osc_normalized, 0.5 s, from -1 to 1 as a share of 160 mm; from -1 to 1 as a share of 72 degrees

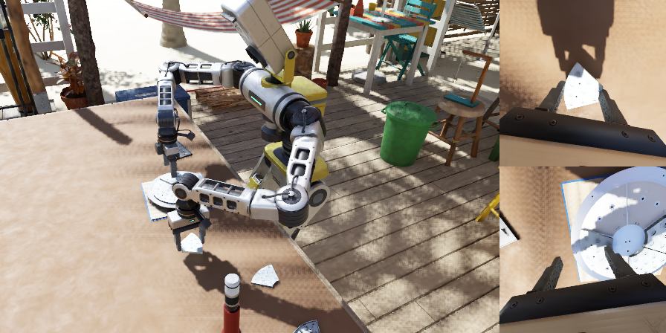R 391 -139 64, 1 -1 -100, -1 100 -1, 78. L 445 240 43, 0 1 -100, 100 2 0, 62. Base. Camera 681 1039 873, -39 -73 -55, -89 45 4

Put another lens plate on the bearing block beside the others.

[-0.004, -0.488, 0.101, 0.000, 0.000, 0.000, -0.41, -0.268, -0.599, 0.085, 0.000, 0.003, -0.155, 0.05, 0.000, 0.000, 0.000]
